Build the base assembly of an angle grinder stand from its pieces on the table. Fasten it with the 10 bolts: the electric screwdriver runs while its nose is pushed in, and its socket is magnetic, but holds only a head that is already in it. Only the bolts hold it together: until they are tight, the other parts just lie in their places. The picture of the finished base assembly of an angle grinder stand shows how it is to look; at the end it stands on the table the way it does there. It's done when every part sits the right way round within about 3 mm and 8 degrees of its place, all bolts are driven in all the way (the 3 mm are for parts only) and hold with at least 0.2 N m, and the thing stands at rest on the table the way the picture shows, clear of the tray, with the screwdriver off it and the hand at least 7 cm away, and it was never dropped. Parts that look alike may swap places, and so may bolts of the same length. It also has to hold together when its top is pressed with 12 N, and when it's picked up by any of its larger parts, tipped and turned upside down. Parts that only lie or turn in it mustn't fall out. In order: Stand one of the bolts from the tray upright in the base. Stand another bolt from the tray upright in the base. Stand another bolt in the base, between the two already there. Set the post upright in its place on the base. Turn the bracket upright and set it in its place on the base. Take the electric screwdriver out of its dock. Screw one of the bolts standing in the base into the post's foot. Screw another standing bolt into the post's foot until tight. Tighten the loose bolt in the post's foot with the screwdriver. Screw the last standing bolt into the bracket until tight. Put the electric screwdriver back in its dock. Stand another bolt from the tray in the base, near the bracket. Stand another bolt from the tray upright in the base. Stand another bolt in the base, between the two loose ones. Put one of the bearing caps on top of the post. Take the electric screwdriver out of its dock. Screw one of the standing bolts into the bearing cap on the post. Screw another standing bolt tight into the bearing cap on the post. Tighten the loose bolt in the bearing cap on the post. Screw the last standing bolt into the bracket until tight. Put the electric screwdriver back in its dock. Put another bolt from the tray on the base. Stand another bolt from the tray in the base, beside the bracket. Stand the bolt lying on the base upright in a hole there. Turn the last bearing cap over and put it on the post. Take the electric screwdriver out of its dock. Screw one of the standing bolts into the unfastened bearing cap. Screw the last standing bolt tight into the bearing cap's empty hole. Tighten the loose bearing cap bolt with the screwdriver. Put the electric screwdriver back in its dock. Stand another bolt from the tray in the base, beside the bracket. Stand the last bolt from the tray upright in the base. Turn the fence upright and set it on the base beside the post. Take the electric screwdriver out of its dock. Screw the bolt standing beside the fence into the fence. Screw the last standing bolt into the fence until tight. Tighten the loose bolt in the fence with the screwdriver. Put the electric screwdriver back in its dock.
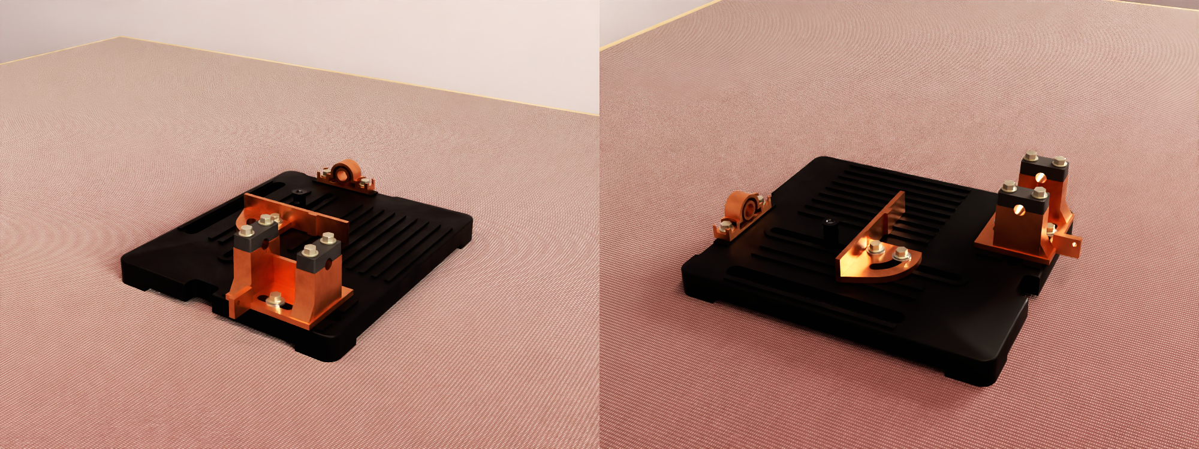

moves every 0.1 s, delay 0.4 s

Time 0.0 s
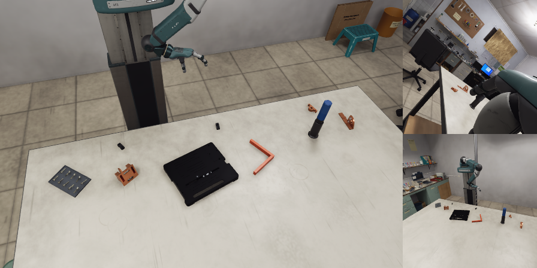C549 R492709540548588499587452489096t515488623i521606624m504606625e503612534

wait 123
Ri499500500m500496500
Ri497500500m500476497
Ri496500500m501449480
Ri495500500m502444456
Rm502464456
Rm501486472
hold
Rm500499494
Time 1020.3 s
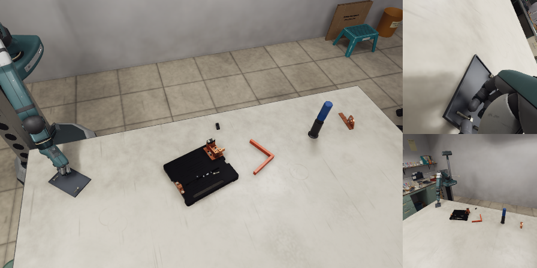C549 R352758421478597489578511439008t518531606i518563608m507544574e308635489

Ri499500500
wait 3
Rt500505500i501496500
hold
Ri501496500
Ri500496500
Ri500496501
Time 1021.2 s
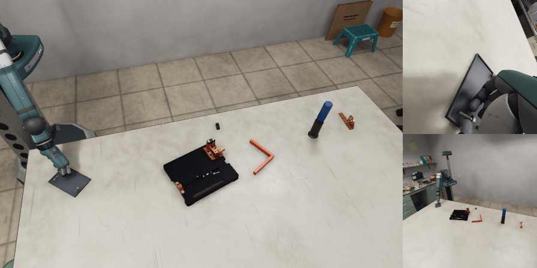C549 R352759421478597489578510438005t518533606i518561607m507544574e308636489

Rt500496501i500496501
Rt500496500i500496500
Ri501495500
Rt500503499i500498499
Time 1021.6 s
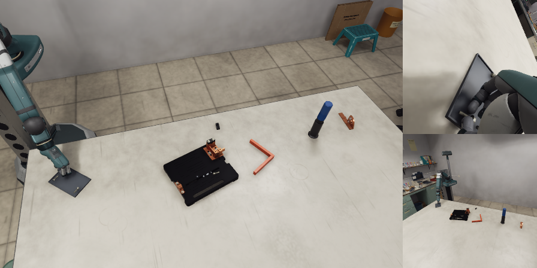C549 R352759421478597489578510439000t518536606i519557607m507544574e308636489

Rt501508497i501496497m500500497
Rt501512495i501493495
Rm500500497
R500500500t501509496i502492496m500500497
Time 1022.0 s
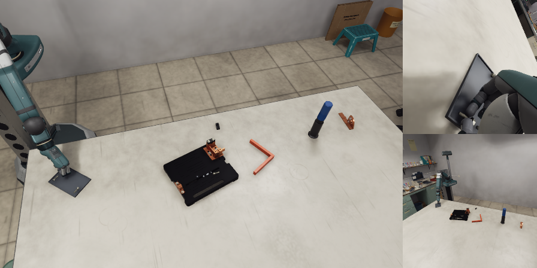C549 R352759421478597489578510439000t518533606i519552607m507543574e308636489

Ri502492495m500500497
Rm500500497
Rm500500497
Rm500500497
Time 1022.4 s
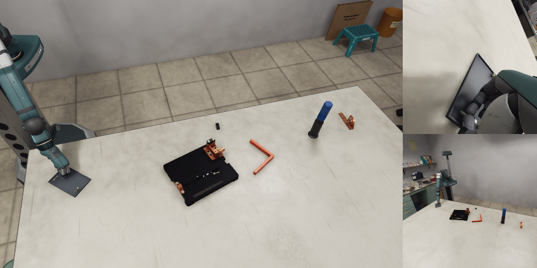C549 R352759421478597489578510439000t518538605i519552607m507544571e308636489

Rm500500497
Rm500500497
R500499500m500500497
R500497500m500501498
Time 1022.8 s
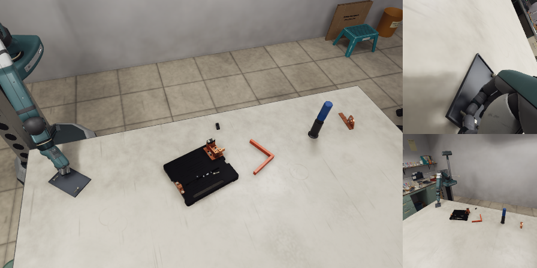C549 R352759421478597489578510439000t518538605i519552607m507544567e308636489

R500493500
R500488500
R500486500
R500489500
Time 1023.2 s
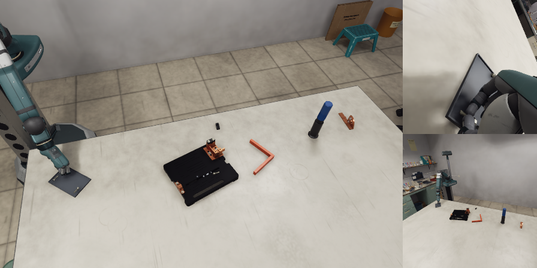C549 R352758421478597489578510439000t518538605i519552607m507544563e308636489

R500493500
hold
hold
hold
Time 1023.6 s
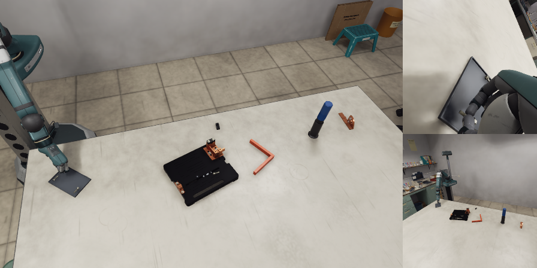C549 R352754421478597489578510439000t518538605i519552607m507545563e307633491

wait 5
R500497500
R500493500t501507497
R500487500
R500482500
R500480500
